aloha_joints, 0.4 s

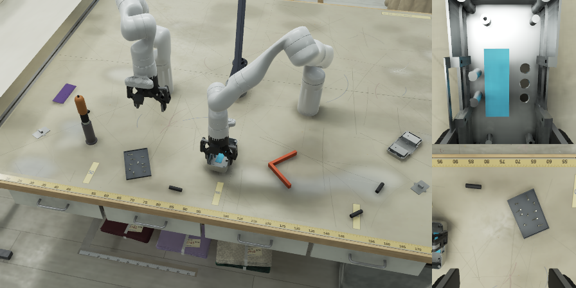R joints -17 28 -51 81 22 81 146, 498 -217 301, 0 0 -100, 0 -100 0, 85. L joints 13 55 -44 91 46 54 113, 463 16 41, 1 1 -100, 12 99 1, 79. Camera 1592 259 1328, -68 -15 -72, -21 98 -1
[0.232, 0.953, -0.770, 1.590, 0.796, 0.939, 1.978, 0.93, -0.299, 0.493, -0.886, 1.420, 0.381, 1.406, 2.552, 1.00]

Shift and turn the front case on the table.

[0.236, 0.964, -0.762, 1.593, 0.803, 0.926, 1.971, 0.82, -0.298, 0.493, -0.886, 1.420, 0.381, 1.406, 2.552, 1.00]
